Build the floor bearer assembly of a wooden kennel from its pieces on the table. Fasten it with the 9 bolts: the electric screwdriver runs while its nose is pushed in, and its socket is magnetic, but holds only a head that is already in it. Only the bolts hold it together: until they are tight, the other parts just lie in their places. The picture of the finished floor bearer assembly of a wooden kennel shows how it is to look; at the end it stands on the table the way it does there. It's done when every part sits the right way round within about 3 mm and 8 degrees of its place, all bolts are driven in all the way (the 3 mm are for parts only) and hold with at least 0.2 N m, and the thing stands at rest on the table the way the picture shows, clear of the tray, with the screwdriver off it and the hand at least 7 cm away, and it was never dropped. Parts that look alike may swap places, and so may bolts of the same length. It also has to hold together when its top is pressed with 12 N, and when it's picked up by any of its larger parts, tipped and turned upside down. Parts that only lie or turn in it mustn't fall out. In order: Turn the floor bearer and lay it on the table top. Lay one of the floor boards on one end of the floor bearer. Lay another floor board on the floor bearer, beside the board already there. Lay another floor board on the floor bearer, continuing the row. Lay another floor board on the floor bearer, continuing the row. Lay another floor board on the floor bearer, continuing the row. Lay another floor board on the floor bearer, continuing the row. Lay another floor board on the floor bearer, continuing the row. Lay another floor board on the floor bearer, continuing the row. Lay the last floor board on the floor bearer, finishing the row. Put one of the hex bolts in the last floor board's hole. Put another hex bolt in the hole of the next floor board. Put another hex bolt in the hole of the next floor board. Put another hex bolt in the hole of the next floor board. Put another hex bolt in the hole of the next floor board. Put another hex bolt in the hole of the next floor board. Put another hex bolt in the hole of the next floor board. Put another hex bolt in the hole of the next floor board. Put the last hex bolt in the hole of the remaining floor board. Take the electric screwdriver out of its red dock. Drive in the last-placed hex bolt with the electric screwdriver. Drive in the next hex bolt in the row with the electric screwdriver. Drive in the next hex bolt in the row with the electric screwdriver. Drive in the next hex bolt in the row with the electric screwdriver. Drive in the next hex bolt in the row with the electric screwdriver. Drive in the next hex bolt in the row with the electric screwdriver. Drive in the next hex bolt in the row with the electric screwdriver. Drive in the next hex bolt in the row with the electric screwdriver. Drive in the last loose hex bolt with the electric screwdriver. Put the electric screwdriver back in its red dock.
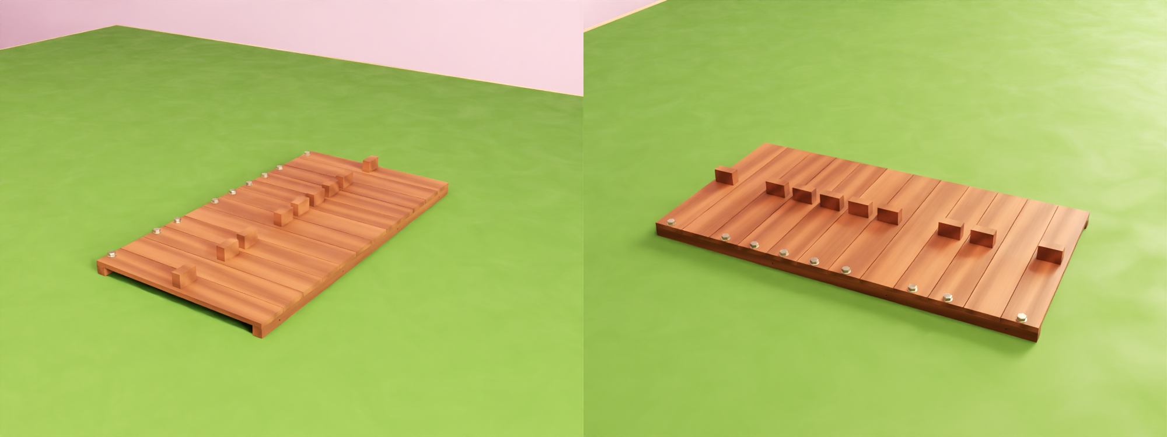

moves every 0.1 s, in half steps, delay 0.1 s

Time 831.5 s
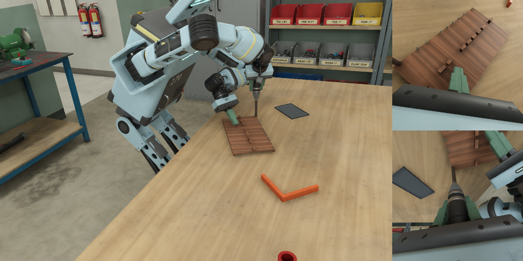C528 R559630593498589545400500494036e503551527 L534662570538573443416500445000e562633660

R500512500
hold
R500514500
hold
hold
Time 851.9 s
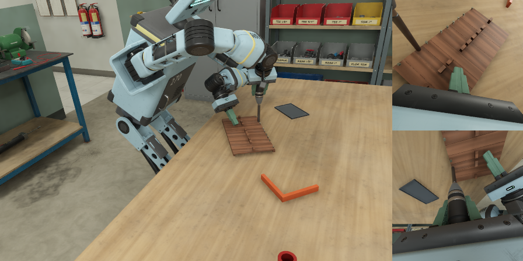C528 R560630580498589545400500494036e499553519 L534662570537573443416500445000e562633660

R500498500
R500488500
R501482497
R501476488
R501476479
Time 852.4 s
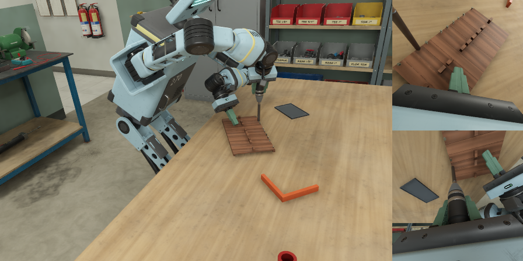C528 R560627580498589546400500494036e499552519 L534662570537573443416500445000e562633660

R501488470
R502498470
R503508479
R501514493
R501512497
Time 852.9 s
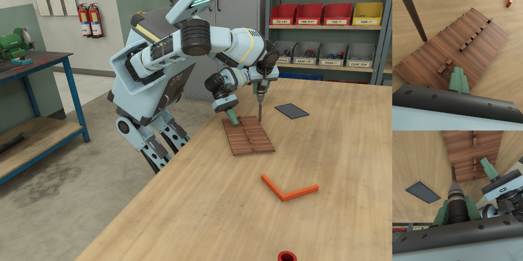C528 R560626574498589546400500494036e496552516 L534662570537573443416500445000e562633660

R500506500
R502504499
R500504500
R499508498
R499514498
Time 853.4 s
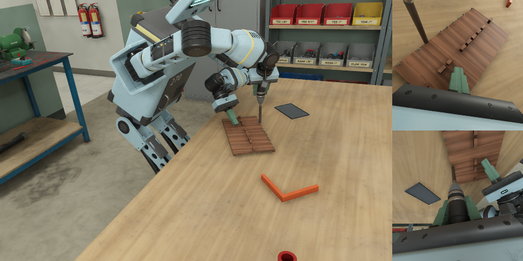C528 R560628574498589545400501494036e497553516 L534662570537573443416500445000e562633660

R501516497
R502516499500500500500
R502516499
hold
R500512500
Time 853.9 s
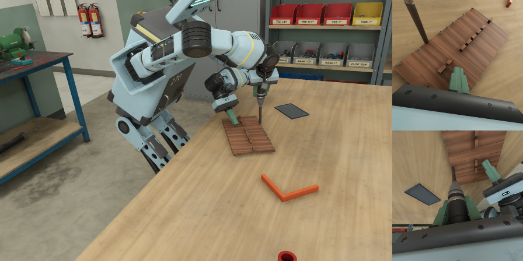C528 R560629574498589545400501494036e497554516 L534662570537573443416500445000e562633660

hold
hold
hold
hold
R500512500
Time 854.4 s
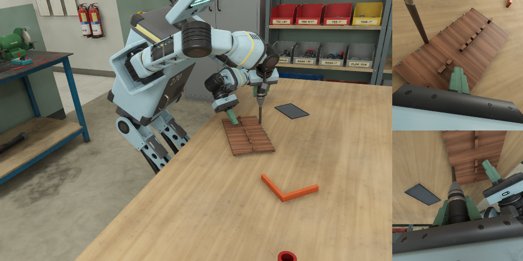C528 R560629574498589545400501494036e497554516 L534662570537573443416500445000e562633660

hold
hold
hold
R500512500
hold
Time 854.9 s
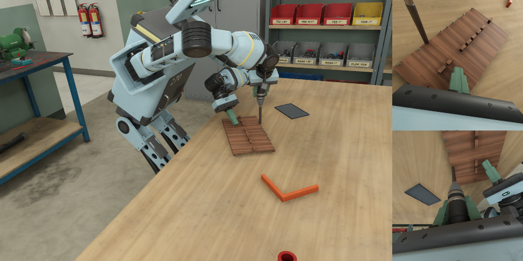C528 R560629574498589545400501494036e497554516 L534662570537573443416500445000e562633660

R500512500
hold
R500512500
hold
R500512500
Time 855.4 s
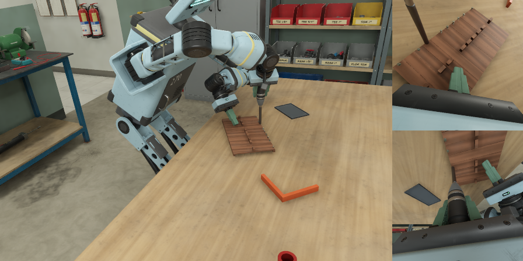C528 R560630574498589545400501494036e497554516 L534662570537573443416500445000e562633660

hold
R500512500
hold
R500514500
hold
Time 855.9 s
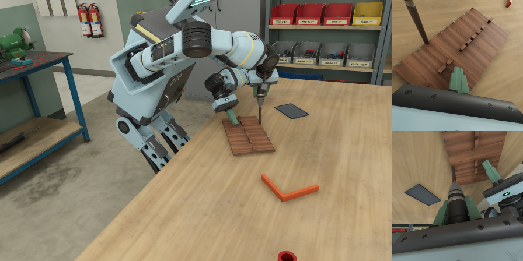C528 R560630574498589545400501494036e497554516 L534662570537573443416500445000e562633660

hold
hold
hold
hold
hold
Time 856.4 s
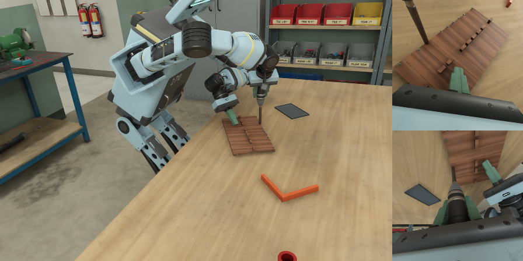C528 R560630574498589545400501494036e497554516 L534662570537573443416500445000e562633660

hold
R502514499
hold
R500514500
hold
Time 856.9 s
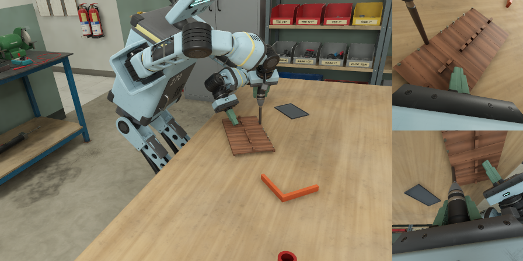C528 R560630574498589546400501494036e497554516 L534662570537573443416500445000e562633660

hold
hold
hold
hold
hold
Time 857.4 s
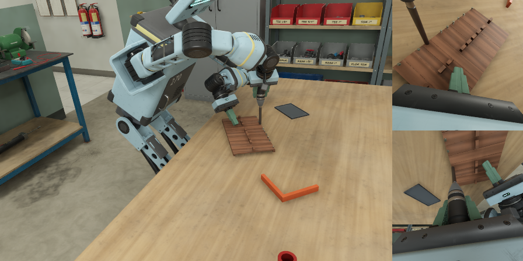C528 R560630574498589545400501493036e497554516 L534662570537573443416500445000e562633660

hold
hold
hold
hold
hold
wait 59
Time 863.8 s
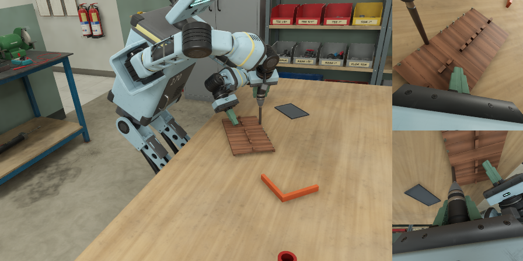C528 R560630574498589545400501494036e497554516 L534662570537573443416500445000e562633660

hold
R500510500
R500502500
R500494500
R502488499
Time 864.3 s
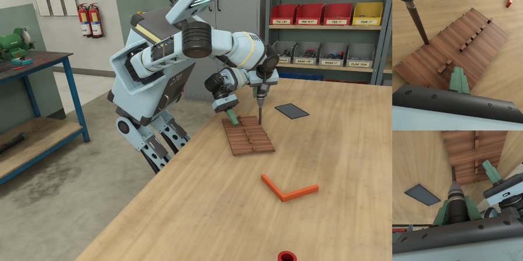C528 R560630574498589545400501494036e497554516 L534662570537573443416500445000e562633660

R502482495
R502474486
R501478470
R504486451
R505494444
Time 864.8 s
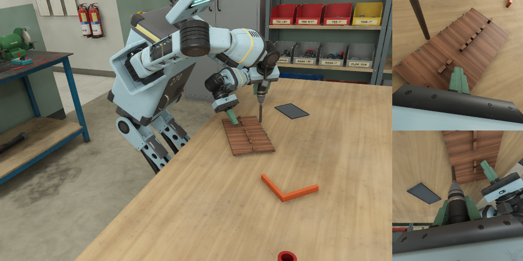C528 R560625571498589546400501494036e495553514 L534662570537573443416500445000e562633660

R504502451
R502506468
R502510486
R501512497
R500512500
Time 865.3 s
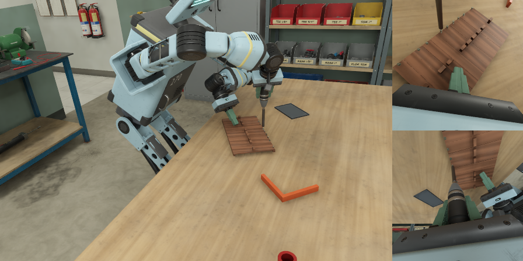C528 R561626560498589546400501494036e493555510 L534662570537573443416500445000e562633660

R500508500
R500504500
R500506500
R500510500
R500514500
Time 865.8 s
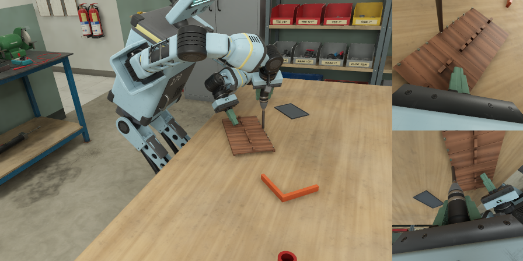C528 R560628561498589545400501494036e493556510 L534662570537573443416500445000e562633660

R500516500
R500516500
R500516500
hold
hold
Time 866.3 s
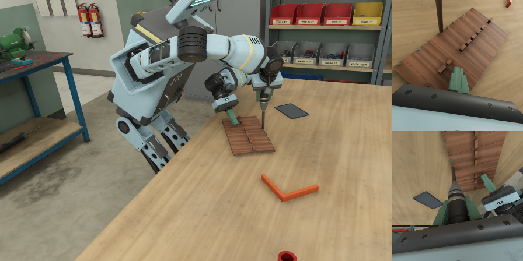C528 R561629561498589545400501494036e494556510 L534662570537573443416500445000e562633660

hold
hold
hold
R500512500
hold
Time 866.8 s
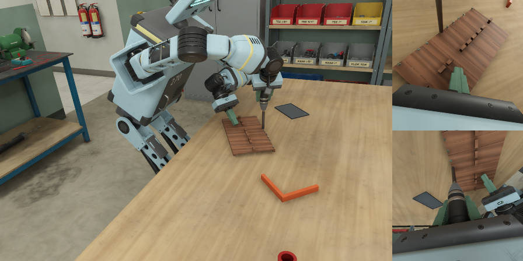C528 R561629561498589545400501494036e494557510 L534662570537573443416500445000e562633660

hold
hold
hold
hold
R500512500
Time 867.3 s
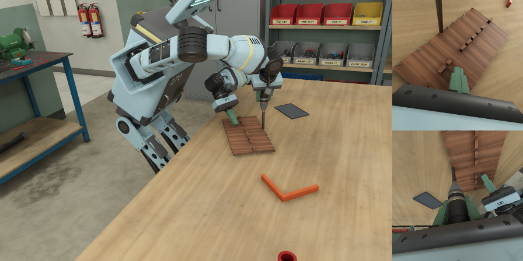C528 R561630561498589545400501494036e494557510 L534662570537573443416500445000e562633660

hold
hold
hold
hold
hold
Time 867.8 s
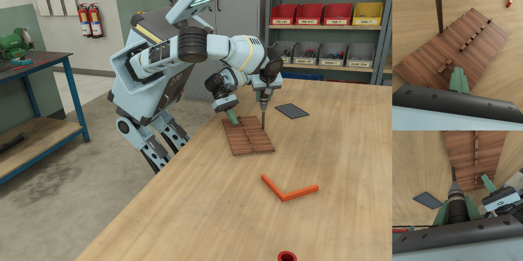C528 R561630561498589545400501494036e494557510 L534662570537573443416500445000e562633660

hold
hold
R500512500
hold
hold
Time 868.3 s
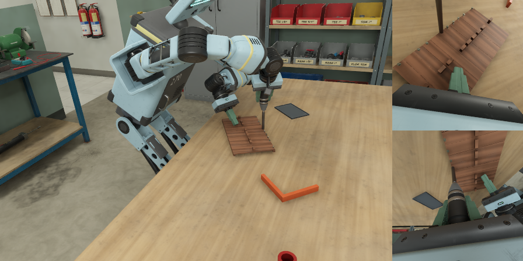C528 R561630561498589545400501494036e494557510 L534662570537573443416500445000e562633660

hold
hold
hold
R500512500
hold
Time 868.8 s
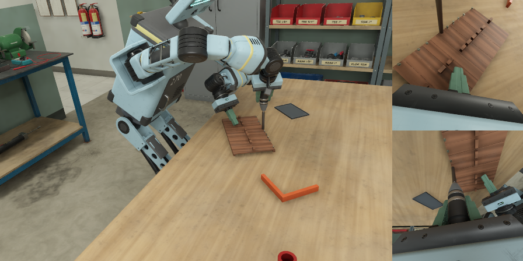C528 R561630561498589545400501494036e494557510 L534662570537573443416500445000e562633660

hold
hold
hold
R502512499
hold
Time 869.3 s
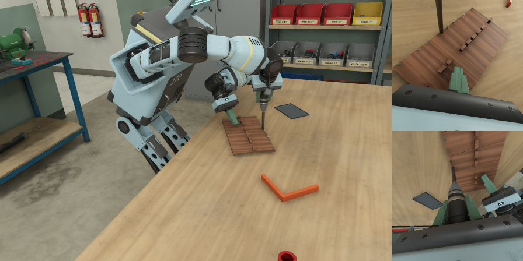C528 R561630561498589545400501494036e494557510 L534662570537573443416500445000e562633660

hold
hold
hold
R499512498
hold
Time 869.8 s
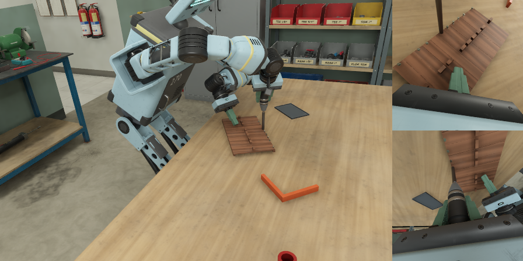C528 R561630561498589545400500494036e494557510 L534662570537573443416500445000e562633660

hold
hold
hold
hold
hold
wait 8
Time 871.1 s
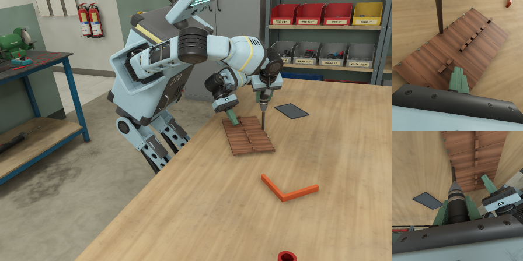C528 R561630561498589546400501494036e494557510 L534662570537573443416500445000e562633660

hold
hold
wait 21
R500506500
R500500500
R500492500
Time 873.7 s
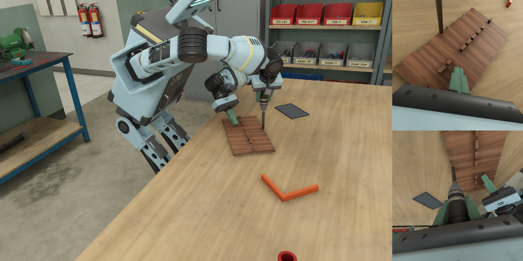C528 R561630561498589546400501494036e494557510 L534662570537573443416500445000e562633660

R502484499
R503478492
R503474483
R502486472
R503496467
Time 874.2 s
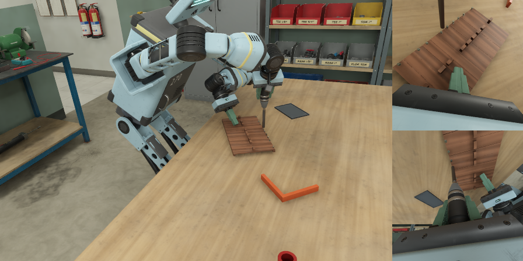C528 R561625558498589546400501494036e492555510 L534662570537573443416500445000e562633660

R502506474
R501512488
R501512497
R502508499
R502506499
